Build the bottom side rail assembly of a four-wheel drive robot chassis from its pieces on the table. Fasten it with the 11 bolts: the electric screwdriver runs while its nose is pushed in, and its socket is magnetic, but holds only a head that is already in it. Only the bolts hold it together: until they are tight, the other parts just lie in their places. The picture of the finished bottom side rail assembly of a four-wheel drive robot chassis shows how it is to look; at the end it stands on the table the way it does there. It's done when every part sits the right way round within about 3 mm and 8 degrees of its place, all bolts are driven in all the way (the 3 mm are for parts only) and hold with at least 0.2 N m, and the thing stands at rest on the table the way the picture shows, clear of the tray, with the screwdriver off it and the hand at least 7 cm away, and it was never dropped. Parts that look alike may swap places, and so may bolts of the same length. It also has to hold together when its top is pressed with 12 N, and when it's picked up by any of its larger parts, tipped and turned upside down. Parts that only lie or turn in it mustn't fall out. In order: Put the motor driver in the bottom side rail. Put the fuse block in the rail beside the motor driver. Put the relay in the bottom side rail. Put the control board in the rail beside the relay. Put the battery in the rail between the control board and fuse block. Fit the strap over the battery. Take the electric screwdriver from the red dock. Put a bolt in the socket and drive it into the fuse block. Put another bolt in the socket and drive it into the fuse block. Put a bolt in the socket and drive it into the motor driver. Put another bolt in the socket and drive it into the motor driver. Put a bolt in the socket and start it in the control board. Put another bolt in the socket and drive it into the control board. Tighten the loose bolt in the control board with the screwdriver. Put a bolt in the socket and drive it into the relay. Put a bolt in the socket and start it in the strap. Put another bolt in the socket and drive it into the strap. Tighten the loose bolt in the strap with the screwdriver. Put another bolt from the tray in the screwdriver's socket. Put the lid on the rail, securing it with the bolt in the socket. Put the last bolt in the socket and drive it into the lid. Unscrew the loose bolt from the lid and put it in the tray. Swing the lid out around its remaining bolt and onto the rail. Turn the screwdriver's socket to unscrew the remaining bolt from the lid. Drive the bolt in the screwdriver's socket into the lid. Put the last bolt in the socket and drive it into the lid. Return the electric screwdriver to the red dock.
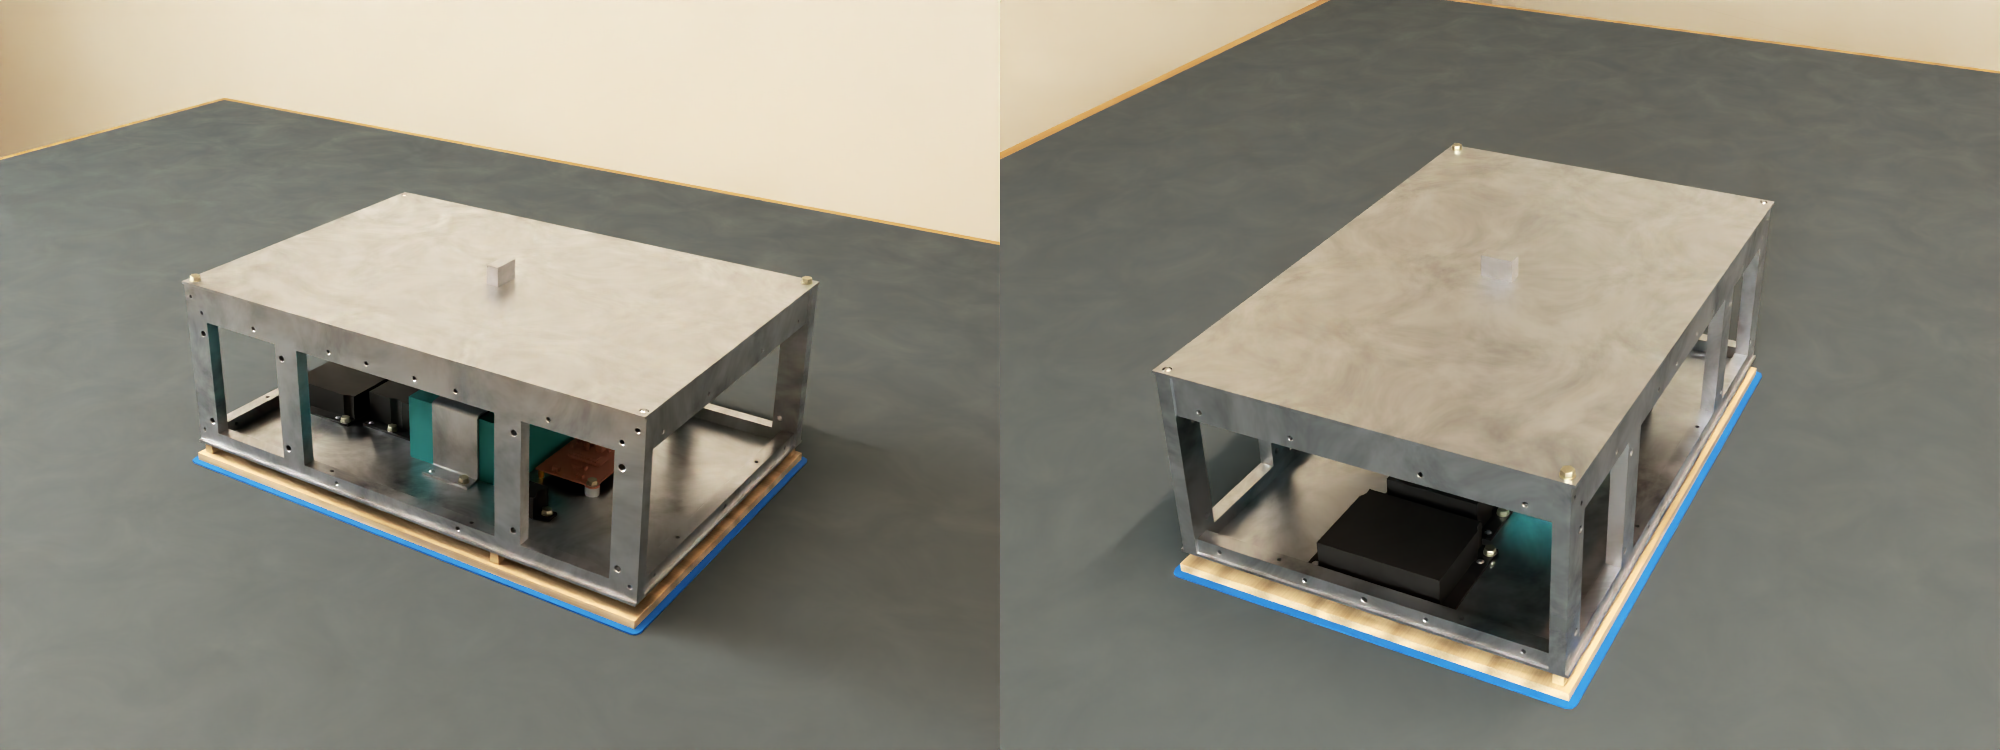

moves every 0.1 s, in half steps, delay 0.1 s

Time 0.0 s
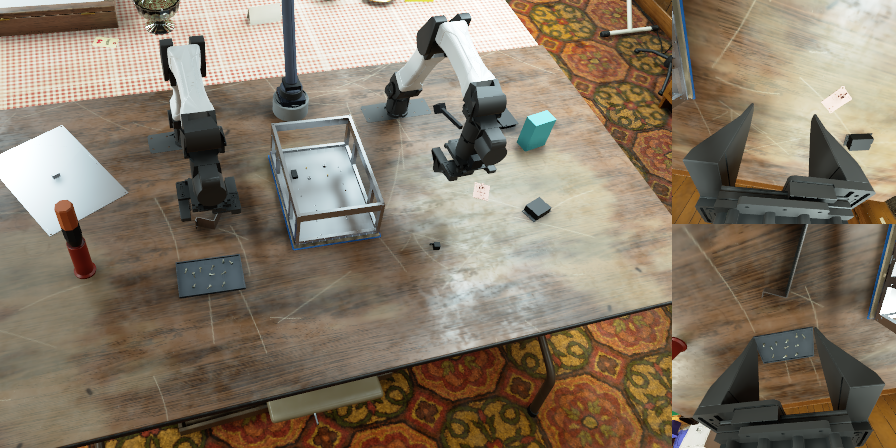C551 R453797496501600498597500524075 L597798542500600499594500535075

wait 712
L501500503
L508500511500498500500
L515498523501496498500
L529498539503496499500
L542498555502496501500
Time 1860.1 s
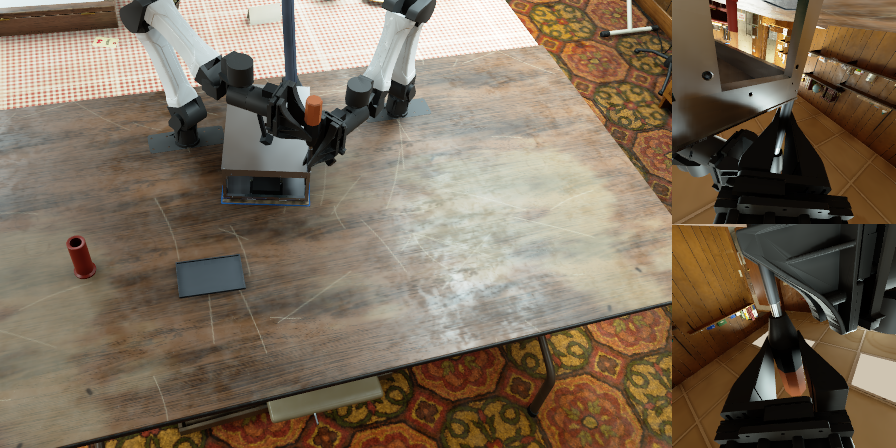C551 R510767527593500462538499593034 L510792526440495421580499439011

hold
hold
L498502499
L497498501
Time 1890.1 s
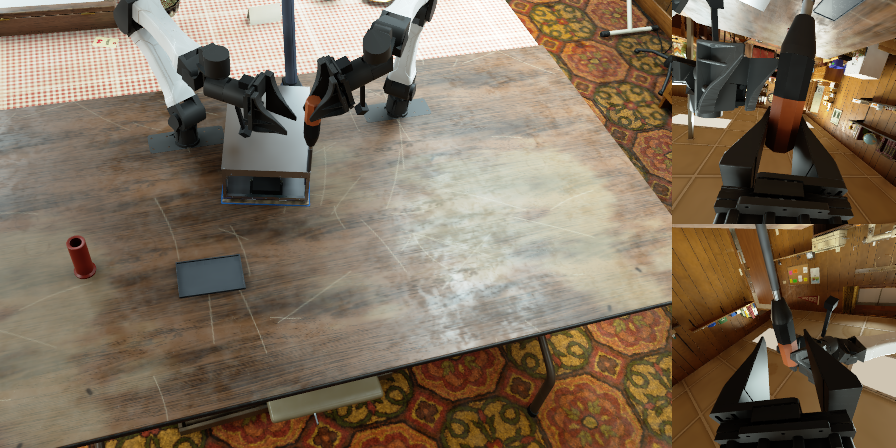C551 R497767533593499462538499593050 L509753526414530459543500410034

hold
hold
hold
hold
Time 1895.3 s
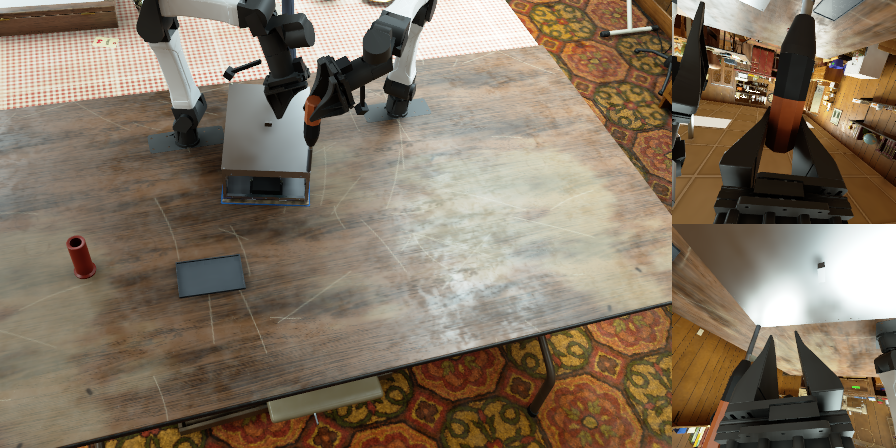C551 R490778553534590471511526596028 L509753526414530459543500410034

R463556515497514528500
R470548512498514521497
R479538507499512515500
R488524505498508508497
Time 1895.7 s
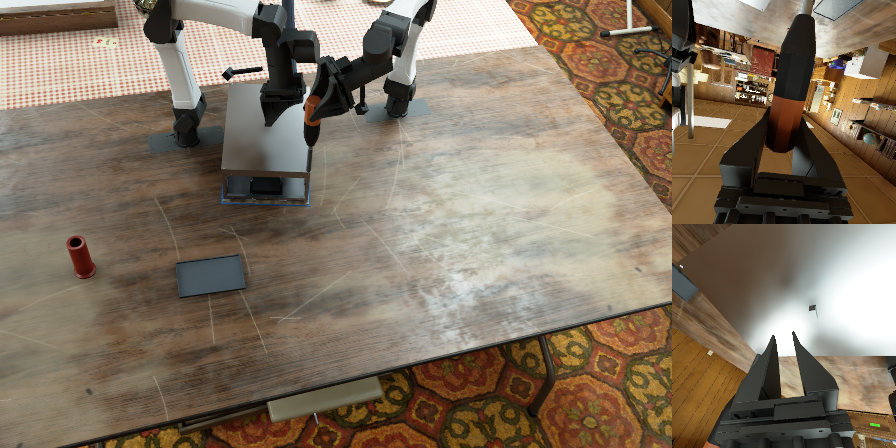C551 R484787555516594468514529594022 L509753526414530459543500410034

hold
R497504501500502500497
R498500499500500500500
R500500500500500500497
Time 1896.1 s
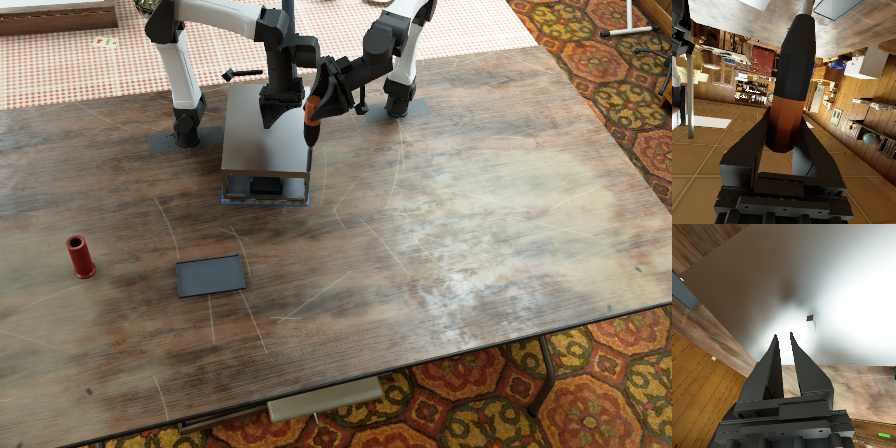C551 R483790556512594468516530594016 L509753526414530459544500410034

hold
R500500500500500500497
hold
R500500500500500500497
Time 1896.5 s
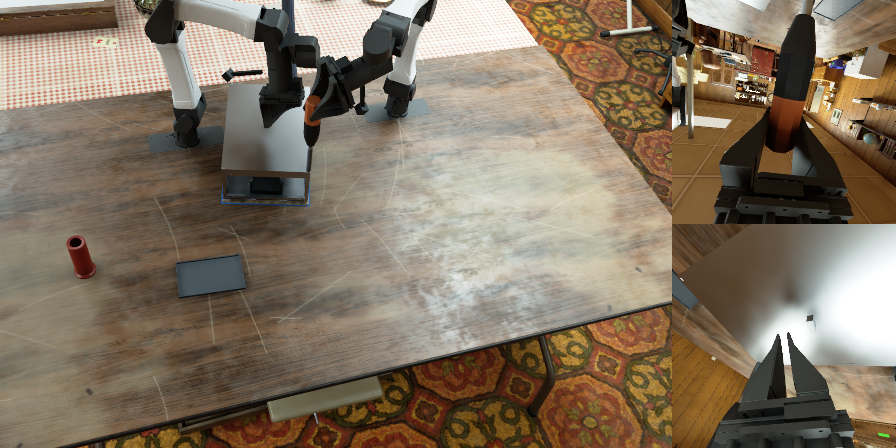C551 R483790556513594468516530594010 L509753526414530459544500410034

hold
R500500500500500500497
hold
hold
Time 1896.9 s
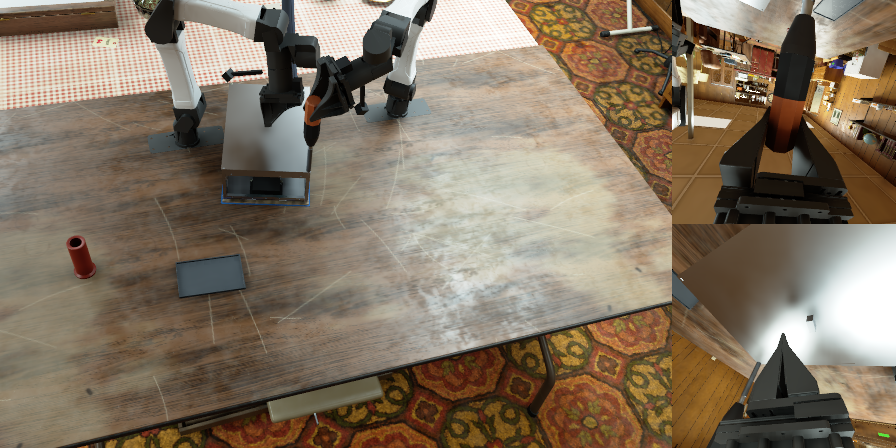C551 R483790556513594468516530594000 L509753526414530459544500410034

hold
hold
hold
R502504501
